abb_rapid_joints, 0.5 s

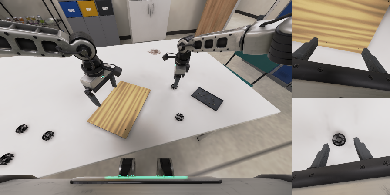R joints 99 23 -124 67 -69 66 -42, 554 -177 50, 0 -1 -100, 98 -19 0, 61. L joints 110 44 -118 113 -81 72 -48, 401 179 112, 0 0 -100, -92 38 1, 110. Torso joints 343. Base. Head 0 52. Camera 115 0 449, 62 0 -79, 0 -100 0
T_ROB_R: MoveAbsJ [98.7,22.6,-123.8,66.6,-69.4,66.3,-41.9], vmax, fine, tool0;
T_ROB_R: g_MoveTo 61.0;
T_ROB_L: MoveAbsJ [110.5,44.3,-118.3,113.5,-81.4,72.2,-48.4], vmax, fine, tool0;
T_ROB_L: g_MoveTo 110.0;
Set_torso [343.3];
Set_base [0.0,0.0,0.0];
Set_head [-0.1,52.0];

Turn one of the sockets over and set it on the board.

T_ROB_R: MoveAbsJ [95.4,22.9,-124.5,67.1,-71.0,62.6,-41.1], vmax, fine, tool0;
T_ROB_R: g_MoveTo 54.1;
T_ROB_L: MoveAbsJ [110.5,44.4,-118.3,113.5,-81.4,72.1,-48.5], vmax, fine, tool0;
Set_head [0.0,51.9];
